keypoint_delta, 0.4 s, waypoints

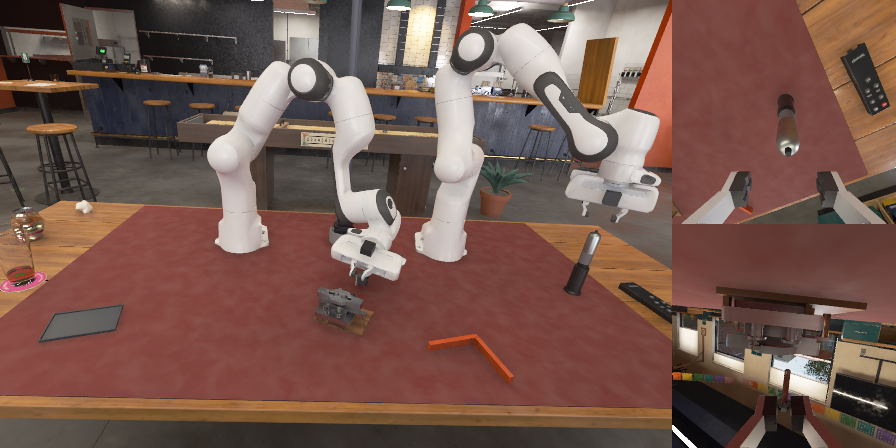R 90 505 799, -41 24 -88, 91 11 -40, 11. L 776 340 915, 0 100 1, 88 0 -48, 55. Camera 597, 3 41 91, 100 -6 0

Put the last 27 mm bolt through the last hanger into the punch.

R501510500505501498496500501 L500500500
